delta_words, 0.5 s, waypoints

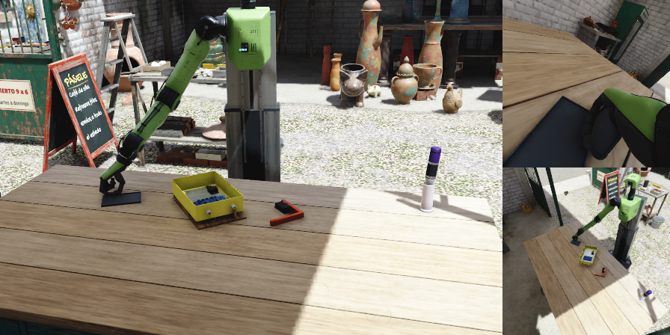R -563 825 1834, 7 98 -16, -97 3 -23, 0, tips 18 41 105, 19 54 107, 7 45 63, -10 43 56. Base. Camera 1590, -1 37 93, 100 3 0

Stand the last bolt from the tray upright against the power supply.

R up 4 tipaway 0t500502499i500499499m500499502r500499502 B500500500
